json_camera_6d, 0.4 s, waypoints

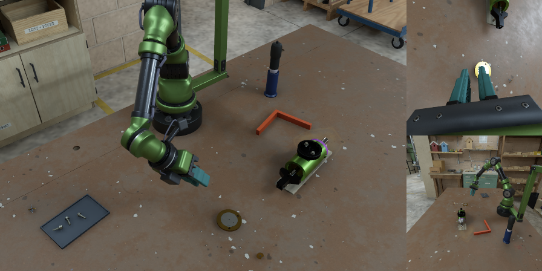R -8 109 1024, 60 45 66, 76 -5 -65, 19. Camera 871, 0 -76 -65
{"arm": {"position": [-0.008, 0.109, 1.024], "rotation": [0.259, -0.890, 0.377, 0.761, -0.053, -0.647], "gripper": 0.019}}

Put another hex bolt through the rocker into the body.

{"arm": {"position": [-0.138, 0.126, 1.023], "rotation": [-0.026, -0.805, 0.593, 0.952, -0.201, -0.231], "gripper": 0.019}}
